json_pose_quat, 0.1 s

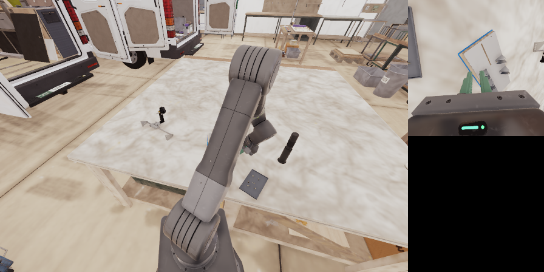R 450 -259 87, 27 41 -87, 50 71 49, 16. Base. Camera -86 -13 736, 73 -10 -68, -13 -99 0
{"arm": {"position": [0.450, -0.259, 0.087], "rotation": [0.070, 0.292, 0.922, 0.245], "gripper": 0.016}, "base": [0.000, 0.000, 0.000]}

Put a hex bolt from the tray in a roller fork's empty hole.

{"arm": {"position": [0.435, -0.262, 0.085], "rotation": [0.066, 0.410, 0.868, 0.271]}}
